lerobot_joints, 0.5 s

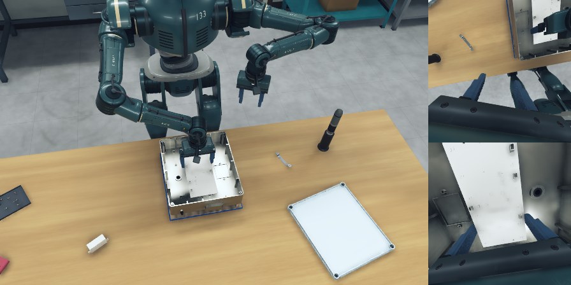R joints 76 11 -109 86 77 -68 79, 416 0 815, 0 0 -100, 2 -100 0, 103. L joints 94 62 -91 134 93 -91 47, 324 213 1024, 0 0 -100, -42 -91 0, 60. Torso joints 442. Base. Camera 1215 -150 1978, -60 16 -79, 20 98 4
{"right_j1.pos": 76.3, "right_j2.pos": 11.1, "right_j3.pos": -108.8, "right_j4.pos": 86.4, "right_j5.pos": 76.7, "right_j6.pos": -68.2, "right_j7.pos": 78.9, "right_grip.pos": 93, "left_j1.pos": 93.9, "left_j2.pos": 61.8, "left_j3.pos": -90.8, "left_j4.pos": 134.1, "left_j5.pos": 93.2, "left_j6.pos": -90.9, "left_j7.pos": 47.2, "left_grip.pos": 54, "t1.pos": 441.8, "forward.pos": 0.0, "left.pos": 0.0, "turn_left.pos": 0.0}

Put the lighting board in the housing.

{"right_j1.pos": 76.3, "right_j2.pos": 11.1, "right_j3.pos": -108.8, "right_j4.pos": 86.4, "right_j5.pos": 76.7, "right_j6.pos": -68.2, "right_j7.pos": 78.9, "right_grip.pos": 100, "left_j1.pos": 93.9, "left_j2.pos": 61.8, "left_j3.pos": -90.8, "left_j4.pos": 134.1, "left_j5.pos": 93.2, "left_j6.pos": -90.9, "left_j7.pos": 47.2, "left_grip.pos": 54, "t1.pos": 441.8, "forward.pos": 0.0, "left.pos": 0.0, "turn_left.pos": 0.0}
